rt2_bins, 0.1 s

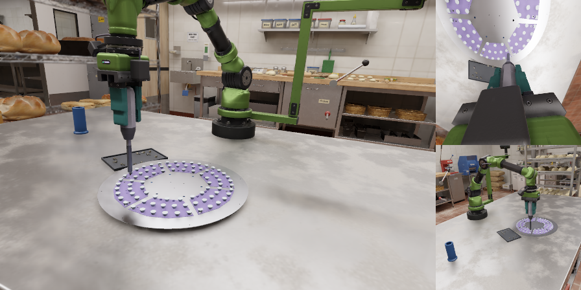R 523 -52 147, 0 0 -100, 100 3 0, 30. Camera 933 319 263, -88 -36 -30, -39 92 5

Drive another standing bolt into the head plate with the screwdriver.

0 128 127 127 128 128 128 255
